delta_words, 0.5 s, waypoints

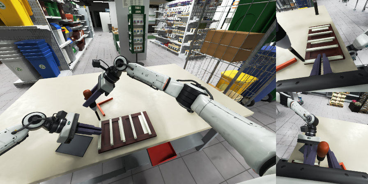R -254 321 336, -73 65 -21, -28 -1 96, 36. L -214 481 267, 72 66 21, 28 0 -96, 8. Base. Head -16 38. Camera 519, 0 61 79, 100 0 0

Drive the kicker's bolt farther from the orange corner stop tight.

R right 55 up 17 near 35 tipnear 1 tipleft 4 close 36 L down 3 near 1 tipaway 0 open 1 B500500500 E501500
